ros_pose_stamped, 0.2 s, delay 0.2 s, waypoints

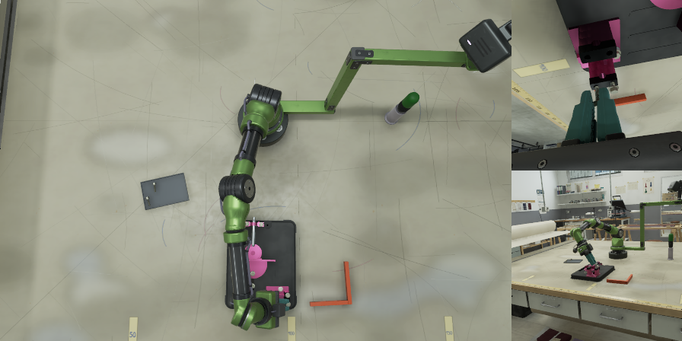R 588 55 115, 1 51 -86, -100 2 0, 9. Camera 417 -34 1364, -18 1 -98, 0 100 1
pose: {position: {x: 0.5877, y: 0.0553, z: 0.1149}, orientation: {x: -0.676, y: 0.688, z: 0.187, w: 0.188}}
gripper: {position: 0.0091}

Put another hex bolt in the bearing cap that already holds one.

pose: {position: {x: 0.5889, y: 0.0527, z: 0.1099}, orientation: {x: -0.676, y: 0.687, z: 0.188, w: 0.190}}
gripper: {position: 0.0000}
